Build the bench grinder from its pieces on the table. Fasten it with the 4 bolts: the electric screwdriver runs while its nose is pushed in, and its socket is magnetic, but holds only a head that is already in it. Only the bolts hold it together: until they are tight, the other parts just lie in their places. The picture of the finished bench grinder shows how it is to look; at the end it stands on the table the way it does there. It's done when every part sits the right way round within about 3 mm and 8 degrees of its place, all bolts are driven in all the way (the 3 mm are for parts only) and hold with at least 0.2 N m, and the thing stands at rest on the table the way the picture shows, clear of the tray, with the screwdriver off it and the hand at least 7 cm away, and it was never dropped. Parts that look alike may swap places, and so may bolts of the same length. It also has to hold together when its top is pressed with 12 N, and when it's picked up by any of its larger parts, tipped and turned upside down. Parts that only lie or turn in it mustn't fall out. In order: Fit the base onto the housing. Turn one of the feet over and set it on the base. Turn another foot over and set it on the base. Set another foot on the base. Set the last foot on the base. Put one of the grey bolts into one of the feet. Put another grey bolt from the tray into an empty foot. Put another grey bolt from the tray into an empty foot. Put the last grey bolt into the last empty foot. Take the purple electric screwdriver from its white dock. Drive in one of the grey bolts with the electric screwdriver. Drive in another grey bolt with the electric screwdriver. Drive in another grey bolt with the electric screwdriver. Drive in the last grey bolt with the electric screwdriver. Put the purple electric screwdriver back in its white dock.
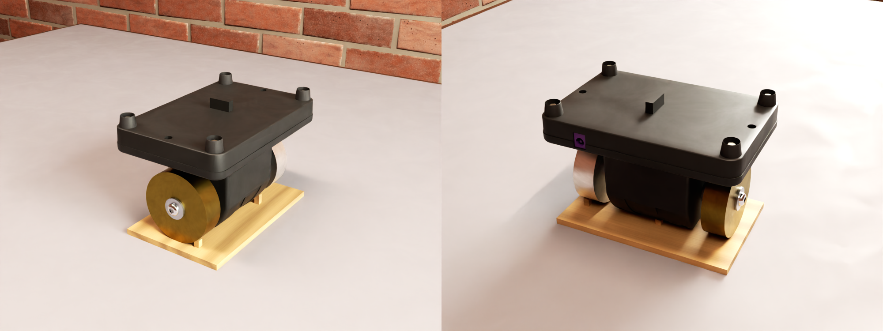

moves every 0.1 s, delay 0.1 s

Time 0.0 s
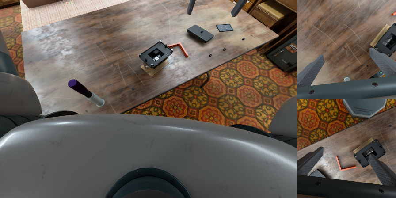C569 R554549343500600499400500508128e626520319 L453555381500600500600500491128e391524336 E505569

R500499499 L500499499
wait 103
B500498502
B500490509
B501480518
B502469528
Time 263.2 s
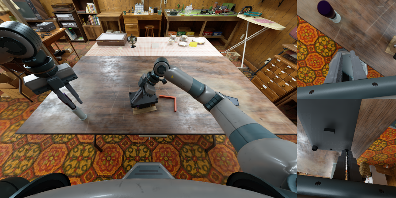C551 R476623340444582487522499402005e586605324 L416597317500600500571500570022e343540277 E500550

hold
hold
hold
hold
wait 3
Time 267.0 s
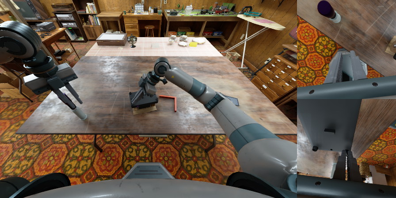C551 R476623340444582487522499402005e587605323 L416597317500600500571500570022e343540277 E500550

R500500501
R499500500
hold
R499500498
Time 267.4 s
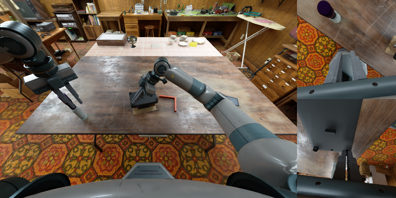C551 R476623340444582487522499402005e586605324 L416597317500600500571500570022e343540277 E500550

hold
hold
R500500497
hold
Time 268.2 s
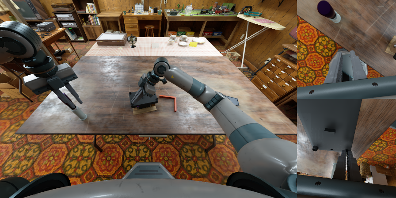C551 R476623340444582488521500402005e586605324 L416597316500600500571500570022e343540277 E500550

hold
hold
Re501496502
hold
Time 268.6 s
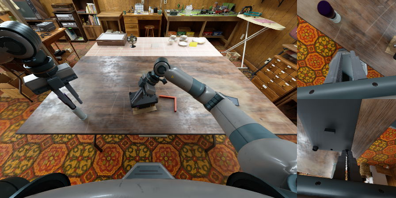C551 R476623340444582487521500402005e586605324 L416597316500600500571500570022e343540277 E500550

hold
hold
hold
hold
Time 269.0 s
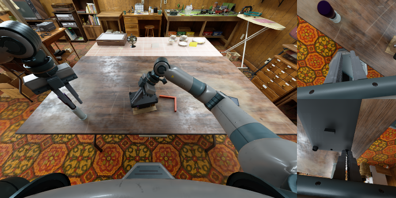C550 R477619343444582487522499402005e588600328 L417592319500600500571500571022e344536279 E500550

hold
hold
hold
hold
hold
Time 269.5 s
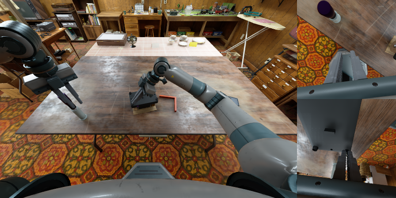C550 R477619343444582487522499402005e588600328 L417592319500600500571500571022e344536279 E500550

hold
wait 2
R501499499
hold
R501498499
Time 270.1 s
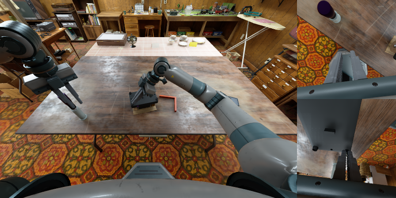C550 R477619342444582487522499402005e588600328 L417592319500600500571500571022e344536279 E500550

hold
hold
hold
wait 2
R501500499
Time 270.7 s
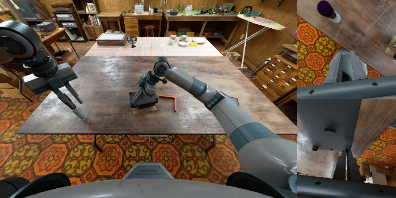C550 R477618342444582487522499402005e588599328 L417592319500600500571500571022e344536279 E500550

R501501499
hold
R501501499
hold
R501499499
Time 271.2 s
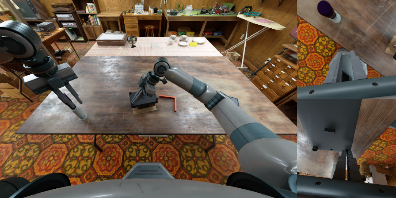C550 R477619343444582487522499402005e588600328 L417592319500600500571500571022e344536279 E500550

R502500500
hold
hold
R501500499
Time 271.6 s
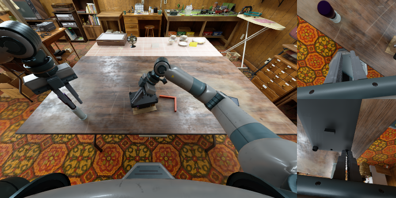C550 R477619343444582487522499402005e588600328 L417592319500600500571500571022e344536279 E500550

hold
hold
hold
hold
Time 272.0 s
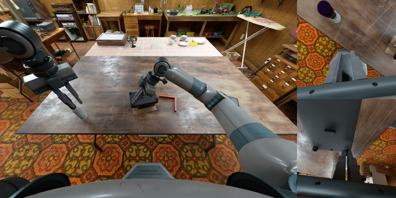C550 R477619343444582487522499402005e588600328 L417592319500600500571500571022e344536279 E500550

hold
hold
hold
hold
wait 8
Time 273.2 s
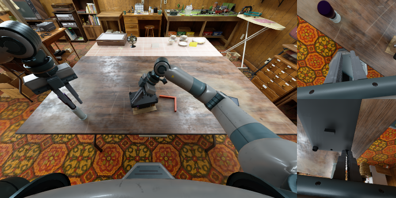C550 R477619343444582487522499402005e588600328 L417592319500600500571500571022e344536279 E500550

hold
R501501499
hold
R501500498
R502500498
hold
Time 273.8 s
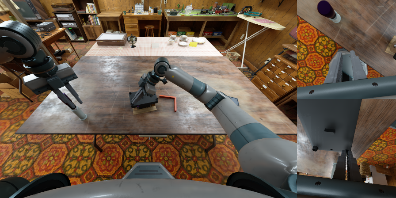C550 R477619343444582487522500402005e588600328 L417592319500600500571500571022e344536279 E500550

hold
R503500499
hold
R502500500
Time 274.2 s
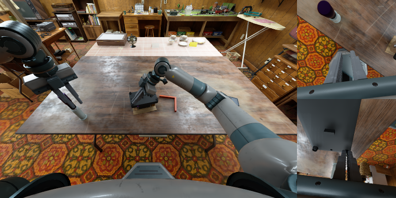C550 R477619342444582487522499402005e589600327 L417592319500600500571500571022e344536279 E500550

R501500501
R500500501
R499500501
hold
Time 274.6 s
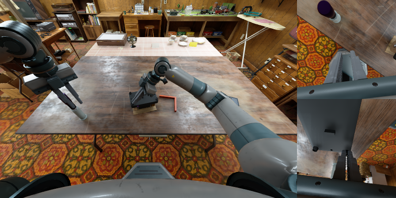C550 R477619343444582487522499403005e588600328 L417592319500600500571500571022e344536279 E500550

R499500499
R499500498
hold
R499500497
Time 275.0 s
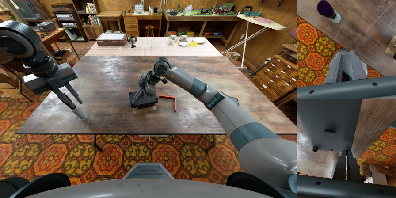C550 R477619343444582487522499402005e588600328 L417592319500600500571500571022e344536279 E500550

R500500497
hold
R501500497
R502500497
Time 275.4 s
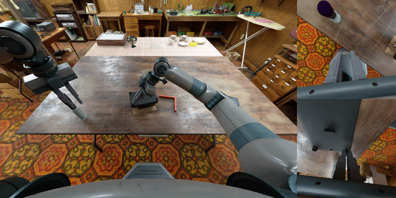C550 R477619343444582487522500402005e588600328 L417592319500600500571500571022e344536279 E500550

R503500498
hold
R502499500
R502500500
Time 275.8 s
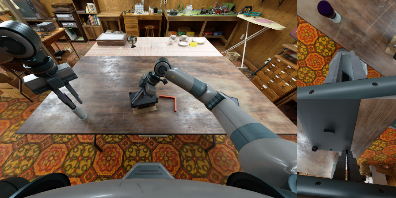C550 R477619342444582487522499402005e588600327 L417592319500600500571500571022e344536279 E500550

R501500500
R500500500
hold
R499500499
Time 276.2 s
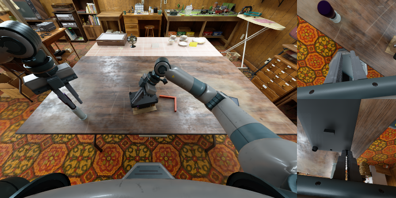C550 R477619342444582487522499402005e588600328 L417592319500600500571500571022e344536279 E500550

hold
hold
hold
hold
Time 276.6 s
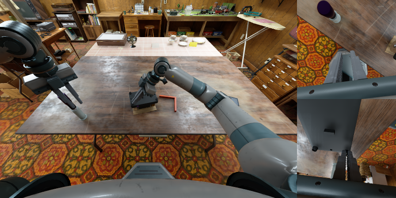C550 R477619342444582487522499402005e588600328 L417592319500600500571500571022e344536279 E500550

hold
hold
hold
hold
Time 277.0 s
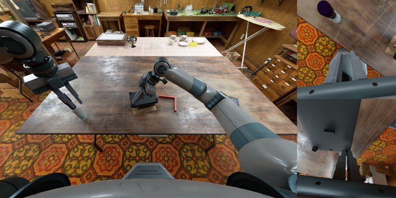C550 R477619342444582487522499402005e588600328 L417592319500600500571500571022e344536279 E500550

hold
hold
hold
hold
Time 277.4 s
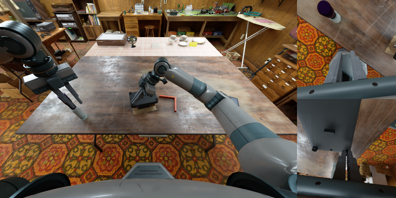C550 R477619342444582487522499402005e588600328 L417592319500600500571500571022e344536279 E500550

hold
hold
hold
hold
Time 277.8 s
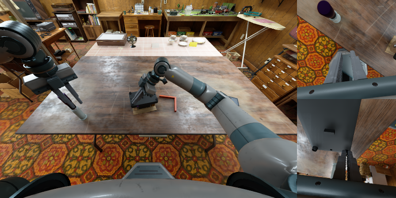C550 R477619342444582487522499402005e588600328 L417592319500600500571500571022e344536279 E500550

hold
hold
hold
hold
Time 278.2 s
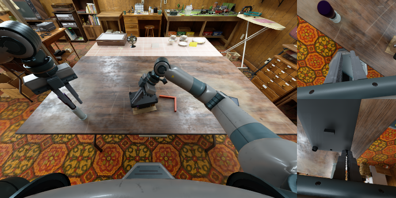C550 R477619342444582487522499402005e588600328 L417592319500600500571500571022e344536279 E500550

R500499499
R500498499
hold
R500498500
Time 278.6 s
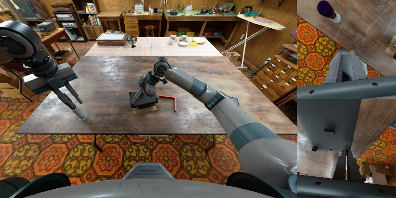C550 R477618342444582487522499402005e588600328 L417592319500600500571500571022e344536279 E500550

R500498500
R499498500
R499499499
hold
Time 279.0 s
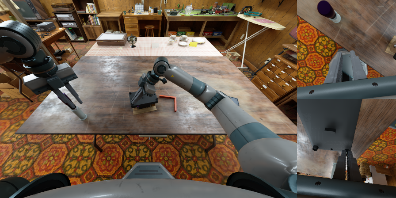C550 R476618343444582487522499402005e587599328 L417592319500600500571500571022e344536279 E500550

R501500499
R501501499
hold
R501501499
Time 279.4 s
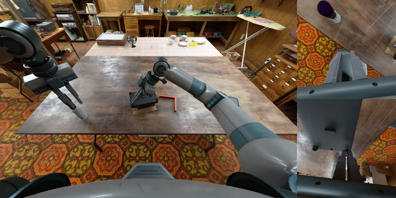C550 R476619343444582487522499402005e587600328 L417592319500600500571500571022e344536279 E500550

R501501498
R501502498
R501499499
R502500500
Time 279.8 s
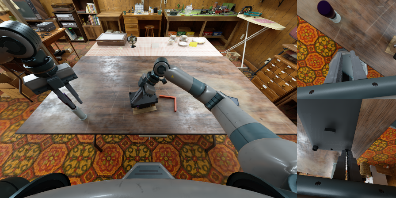C550 R476619343444582487522500402005e588600328 L417592319500600500571500571022e344536279 E500550

hold
hold
R501500499
R501500499
hold
